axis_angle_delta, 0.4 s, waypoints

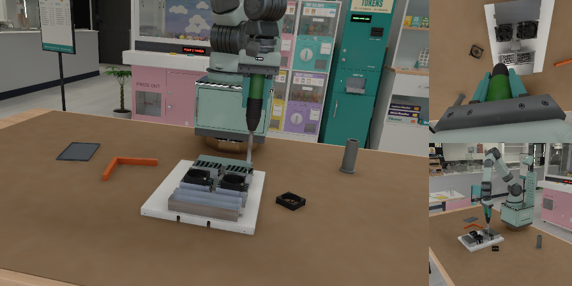R 376 95 248, 0 0 -100, 7 -100 0, 37. Camera 1210 152 428, -93 -17 -33, -20 98 7

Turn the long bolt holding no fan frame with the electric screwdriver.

position: 0.0 0.0 0.8; gripper: 0.0
